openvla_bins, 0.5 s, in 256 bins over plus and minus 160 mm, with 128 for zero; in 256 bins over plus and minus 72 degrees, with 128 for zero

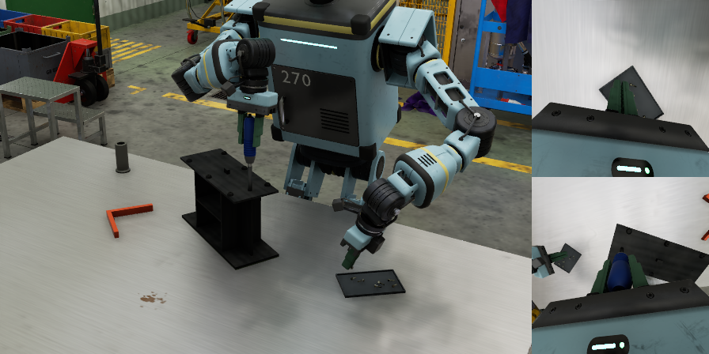R -39 -88 1696, -8 95 31, -88 -21 43, 29. L 196 203 1682, -30 74 60, 62 -33 71, 2. Base. Camera 966, 1 -91 -42

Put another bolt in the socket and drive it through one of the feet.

128 128 128 128 128 128 1 96 64 134 96 195 138 6 128 128 128
